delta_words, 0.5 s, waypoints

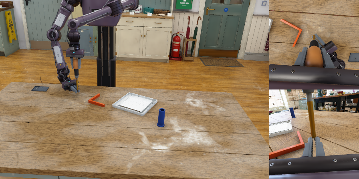R -380 783 1630, 65 14 -74, -75 1 -66, 7. L -374 599 1623, 0 100 0, -100 0 6, 35. Base. Camera 862, 2 42 91, 100 -4 0

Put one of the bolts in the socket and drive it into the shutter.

R down 1 tipaway 0 open 7 L up 13 tipaway 0 close 10 B500500500
